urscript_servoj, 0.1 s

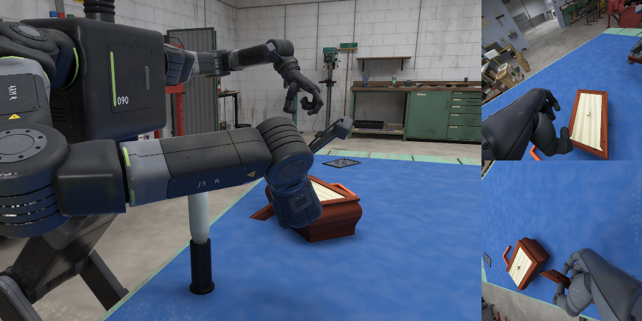R joints 59 40 -64 90 103 -65 83, 451 -40 174, -45 87 -21, 51 5 -86, 8, tips 17 31 106, 18 63 108, 6 45 63, -10 43 56, -22 42 51. L joints 70 92 -62 122 93 -56 26, 389 332 279, -5 -26 -96, -98 18 0, 21, tips 17 -22 106, 17 -72 107, 6 -44 74, -10 -40 66, -21 -39 60. Torso joints 308. Base. Camera 593 -684 401, -35 91 -24, 93 35 -1
servoj([1.0279, 0.6973, -1.1242, 1.5770, 1.8055, -1.1277, 1.4401]) # right
rq_move(234) # right
set_thumb([0.017, 0.031, 0.106]) # right
set_index([0.018, 0.063, 0.108]) # right
set_middle([0.006, 0.045, 0.063]) # right
set_ring([-0.010, 0.043, 0.056]) # right
set_little([-0.022, 0.042, 0.051]) # right
servoj([1.2263, 1.5995, -1.0760, 2.1291, 1.6313, -0.9788, 0.4489]) # left
rq_move(200) # left
set_thumb([0.017, -0.022, 0.106]) # left
set_index([0.017, -0.072, 0.107]) # left
set_middle([0.006, -0.044, 0.074]) # left
set_ring([-0.010, -0.040, 0.066]) # left
set_little([-0.021, -0.039, 0.060]) # left
set_torso([0.308])
set_base([0.000, 0.000, 0.0000])

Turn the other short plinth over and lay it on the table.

servoj([0.9630, 0.7732, -1.0743, 1.6886, 1.7725, -0.9667, 1.6432]) # right
rq_move(255) # right
set_thumb([0.018, 0.038, 0.103]) # right
set_index([0.019, 0.057, 0.104]) # right
set_middle([0.007, 0.045, 0.063]) # right
set_ring([-0.010, 0.043, 0.057]) # right
servoj([1.2251, 1.5992, -1.0772, 2.1293, 1.6294, -0.9774, 0.4493]) # left
rq_move(199) # left
set_index([0.016, -0.072, 0.107]) # left
set_ring([-0.010, -0.041, 0.066]) # left
set_base([0.000, 0.000, -0.0002])
